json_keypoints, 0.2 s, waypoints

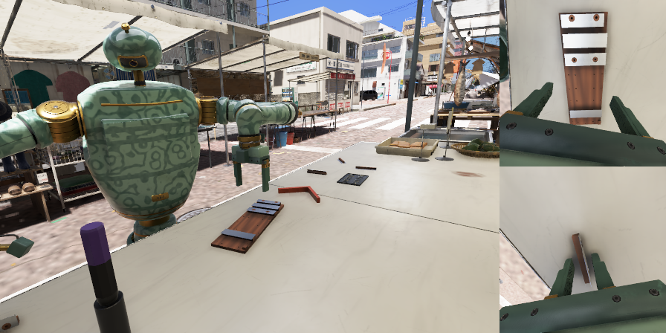R 499 -401 20, 0 0 -100, 100 1 0, 30. L 442 210 122, 1 -1 -100, 96 27 1, 95. Base. Camera 1066 -204 374, -81 53 -25, 56 83 -5
{"right": {"points": [499.1, -401.1, 140.5, 473.8, -401.5, 20.5, 524.0, -401.1, 20.4]}, "left": {"points": [440.1, 210.6, 241.8, 497.4, 225.5, 122.5, 386.4, 194.2, 121.1]}, "base": [0.0, 0.0, 0.000]}

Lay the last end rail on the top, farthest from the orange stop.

{"right": {"points": [498.8, -400.3, 134.9, 473.7, -400.7, 14.9, 523.8, -400.3, 14.9]}, "left": {"points": [440.0, 210.5, 241.5, 497.2, 225.3, 122.2, 386.2, 194.1, 120.8]}}
